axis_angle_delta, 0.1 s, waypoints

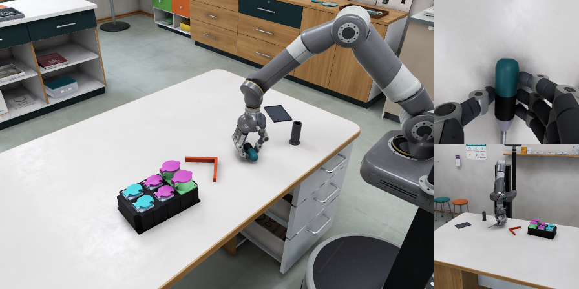R 592 189 37, -1 1 -100, 53 84 0, 30, tips 0 -29 175, 30 24 178, 0 24 178, -30 24 178. Base. Camera -129 1197 915, 55 -61 -57, -74 -67 1

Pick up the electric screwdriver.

position: -0.5 2.0 3.1; rotation: 0.46 0.59 -0.66 5.1; gripper: 1.5; thumb: 0.0 2.4 -0.9; index: 0.0 -1.3 -0.4; middle: 0.0 -1.4 -0.5; ring: 0.0 -1.4 -0.5
base: 0.0 0.0 0.0
